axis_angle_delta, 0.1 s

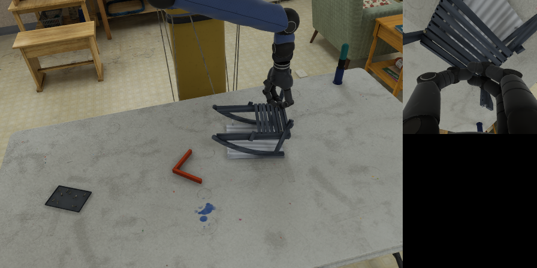R 689 170 164, -1 0 -100, -93 -37 0, 0, tips 0 -6 158, 15 4 159, -15 6 159. Base. Camera 1747 -314 1038, -74 11 -66, 21 98 -7

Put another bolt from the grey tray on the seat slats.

position: -0.1 0.9 0.0; rotation: 0.09 0.11 0.99 0.5; thumb: 0.0 0.2 -0.2; index: 0.0 -0.1 -0.1; middle: 0.0 -0.2 -0.1
base: 0.0 0.0 0.0
